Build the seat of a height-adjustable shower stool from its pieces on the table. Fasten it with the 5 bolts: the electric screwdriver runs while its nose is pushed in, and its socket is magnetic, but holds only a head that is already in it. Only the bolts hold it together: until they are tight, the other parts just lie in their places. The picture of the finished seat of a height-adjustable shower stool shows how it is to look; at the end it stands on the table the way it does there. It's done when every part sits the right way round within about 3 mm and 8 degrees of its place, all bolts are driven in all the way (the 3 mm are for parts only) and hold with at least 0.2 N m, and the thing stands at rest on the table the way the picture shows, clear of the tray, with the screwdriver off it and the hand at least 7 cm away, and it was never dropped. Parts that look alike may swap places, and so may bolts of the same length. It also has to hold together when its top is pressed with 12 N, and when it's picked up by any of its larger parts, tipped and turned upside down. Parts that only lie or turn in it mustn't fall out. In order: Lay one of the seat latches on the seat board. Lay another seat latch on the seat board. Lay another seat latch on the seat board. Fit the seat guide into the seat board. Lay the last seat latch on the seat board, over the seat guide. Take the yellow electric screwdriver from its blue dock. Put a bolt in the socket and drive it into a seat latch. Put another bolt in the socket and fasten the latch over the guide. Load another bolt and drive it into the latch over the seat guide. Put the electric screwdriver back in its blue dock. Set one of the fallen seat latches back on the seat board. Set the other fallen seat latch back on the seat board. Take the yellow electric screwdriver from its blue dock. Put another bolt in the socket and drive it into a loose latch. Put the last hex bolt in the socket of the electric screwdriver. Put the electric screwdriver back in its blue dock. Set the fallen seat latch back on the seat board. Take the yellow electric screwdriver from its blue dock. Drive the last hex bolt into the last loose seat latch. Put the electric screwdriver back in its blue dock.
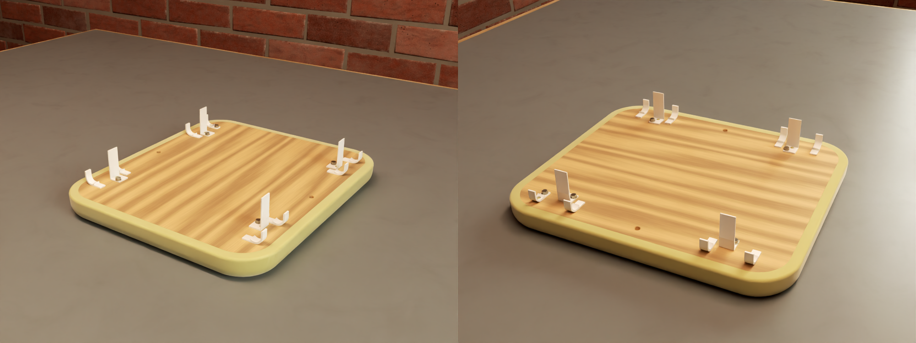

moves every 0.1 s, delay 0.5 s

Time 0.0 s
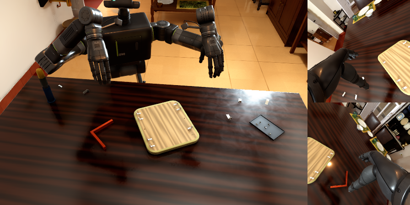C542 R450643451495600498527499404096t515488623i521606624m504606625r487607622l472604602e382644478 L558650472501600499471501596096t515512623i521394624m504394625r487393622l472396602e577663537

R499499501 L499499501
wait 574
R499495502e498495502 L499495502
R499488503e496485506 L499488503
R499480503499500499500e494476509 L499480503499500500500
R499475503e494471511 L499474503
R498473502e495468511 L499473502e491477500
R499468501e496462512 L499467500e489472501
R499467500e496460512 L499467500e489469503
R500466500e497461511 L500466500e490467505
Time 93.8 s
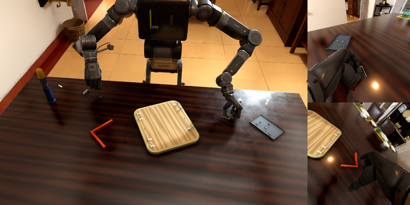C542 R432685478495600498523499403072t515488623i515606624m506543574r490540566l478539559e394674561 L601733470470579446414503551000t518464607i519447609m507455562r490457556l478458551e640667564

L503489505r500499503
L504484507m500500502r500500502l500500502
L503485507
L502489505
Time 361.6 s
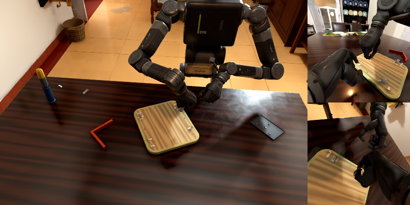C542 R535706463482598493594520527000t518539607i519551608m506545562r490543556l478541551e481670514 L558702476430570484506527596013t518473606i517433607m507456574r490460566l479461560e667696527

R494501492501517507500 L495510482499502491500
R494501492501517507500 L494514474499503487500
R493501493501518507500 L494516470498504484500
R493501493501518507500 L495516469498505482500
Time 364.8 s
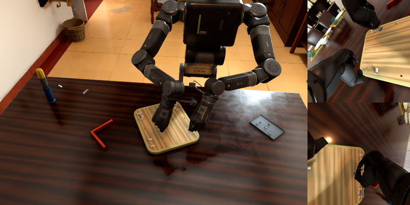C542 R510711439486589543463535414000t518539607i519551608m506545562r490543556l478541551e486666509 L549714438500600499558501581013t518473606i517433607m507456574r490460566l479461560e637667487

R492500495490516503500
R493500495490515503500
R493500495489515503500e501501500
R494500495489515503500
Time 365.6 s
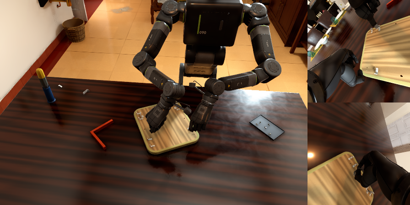C542 R503712433494597523424510436000t518539607i519551608m506545562r490543556l478541551e487670510 L549714438500600499558501581013t518473606i517433607m507456574r490460566l479461560e637667487

R494502496489514502500
R495507497491512502500
R497514498493509502500
R499518500496505501500
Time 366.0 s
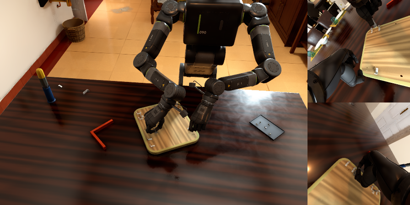C542 R499713429494600508412498453000t518539607i519551608m506545562r490543556l478541551e488671511 L549714438500600499558501581013t518473606i517433607m507456574r490460566l479461560e637667487

R500517501
R501510502
hold
hold
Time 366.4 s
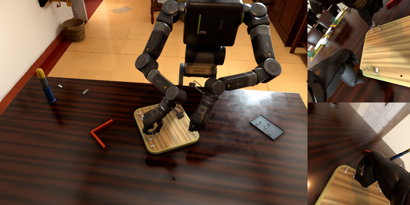C542 R496714426491599493404489473000t518539607i519551608m506545562r490543556l478541551e490673511 L549714438500600499558501581013t518473606i517433607m507456574r490460566l479461560e637667487

hold
Rt502513492
hold
hold
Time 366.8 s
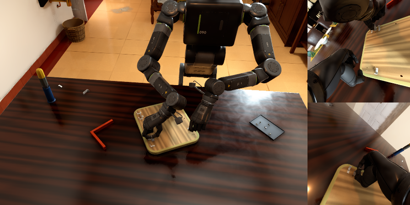C542 R496721426490599490403488478000t518539607i519551608m506545562r490543556l478541551e492676512 L549714438500600499558501581013t518473606i517433607m507456574r490460566l479461560e637667487

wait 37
Rt501513492
hold
hold
hold
hold
hold
hold
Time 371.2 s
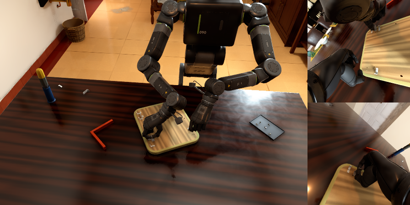C542 R496721426490599490403488478000t518539607i519551608m506545562r490543556l478541551e492676512 L549714438500600499558501581013t518473606i517433607m507456574r490460566l479461560e637667487

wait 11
R501501501
R501504502501500500500
R501504502
hold
hold
hold
hold
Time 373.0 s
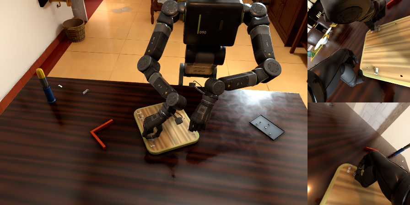C542 R496722426490599491403488478000t518539607i519551608m506545562r490543556l478541551e492676512 L549714438500600499558501581013t518473606i517433607m507456574r490460566l479461560e637667487

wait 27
Rt501514491
hold
hold
hold
hold
hold
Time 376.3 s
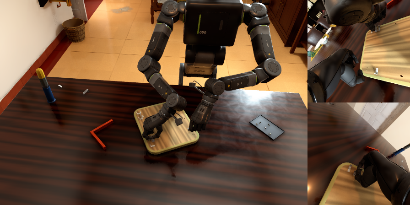C542 R496723426490599491403488478000t518539607i519551608m506545562r490543556l478541551e493677512 L549714438500600499558501581013t518473606i517433607m507456574r490460566l479461560e637667487

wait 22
Rt500514491
hold
hold
hold
Rt502513492
hold
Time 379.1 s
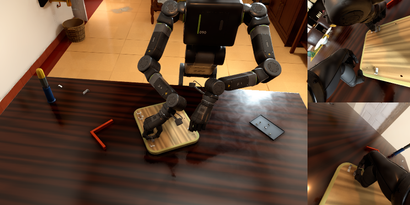C542 R496723426490599491403488478000t518539607i519551608m506545562r490543556l478541551e493677512 L549714438500600499558501581013t518473606i517433607m507456574r490460566l479461560e637667487

hold
hold
Ri503487491
hold
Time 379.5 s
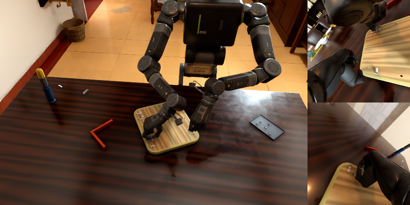C542 R496723426490599491403488478000t516540606i519551608m506545562r490543556l478541551e493677512 L549714438500600499558501581013t518473606i517433607m507456574r490460566l479461560e637667487

hold
hold
hold
hold
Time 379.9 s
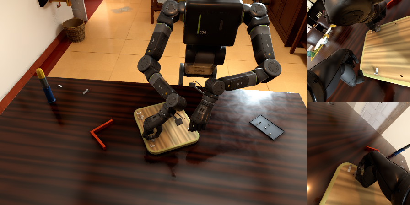C542 R496723426490599491403488478000t516540606i519551608m506545562r490543556l478541551e493677512 L549714438500600499558501581013t518473606i517433607m507456574r490460566l479461560e637667487

Rt503513492
Ri503487491
R501500500
hold
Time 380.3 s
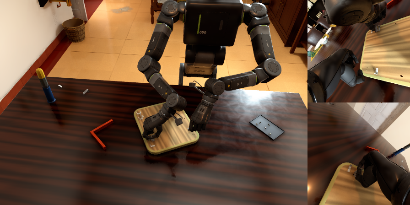C542 R496723426490599491403488478000t516540606i519550607m506545562r490543556l478541551e493677512 L549714438500600499558501581013t518473606i517433607m507456574r490460566l479461560e637667487

R501500501t503514492
R500500501499501501500
hold
R500500501500500500500
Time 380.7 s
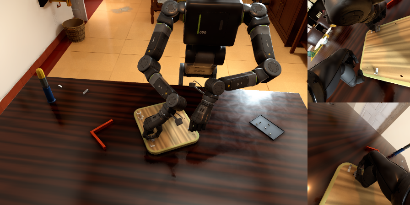C542 R496723426490599491403488478000t516540606i519550607m506545562r490543556l478541551e493677512 L549714438500600499558501581013t518473606i517433607m507456574r490460566l479461560e637667487

hold
R500500501
hold
R501500501
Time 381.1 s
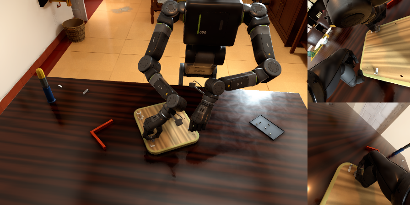C542 R496724426489599491403487479000t516540606i519550607m506545562r490543556l478541551e493677512 L549714438500600499558501581013t518473606i517433607m507456574r490460566l479461560e637667487

hold
hold
R501500500
hold
hold
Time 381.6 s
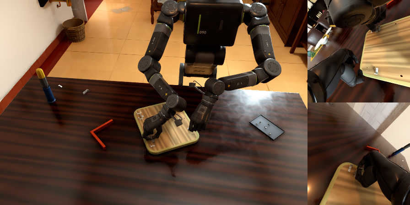C542 R495724426489599491403488478000t516540606i519550607m506545562r490543556l478541551e493677512 L549714438500600499558501581013t518473606i517433607m507456574r490460566l479461560e637667487

R501500501
hold
hold
hold
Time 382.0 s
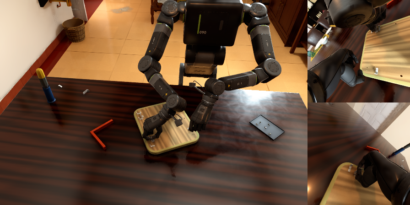C542 R496724426489599491403488478000t516540606i519550607m506545562r490543556l478541551e493677512 L549714438500600499558501581013t518473606i517433607m507456574r490460566l479461560e637667487

hold
hold
Rt504514492
hold
hold
hold
hold
hold
hold
hold
hold
hold
hold
hold
hold
Ri503488492
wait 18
Rt505514492
hold
hold
hold
hold
hold
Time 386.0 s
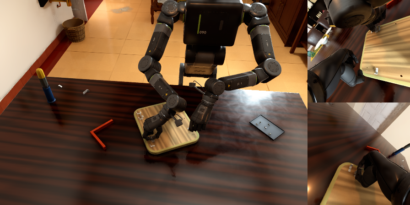C542 R496724426489599491403488478000t516540606i519550607m506545562r490543556l478541551e493677512 L549714438500600499558501581013t518473606i517433607m507456574r490460566l479461560e637667487

hold
hold
hold
hold
hold
hold
hold
hold
hold
Rt504514491
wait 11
R501499501
R501498502
R501496502
R500495501
hold
hold
R501498501
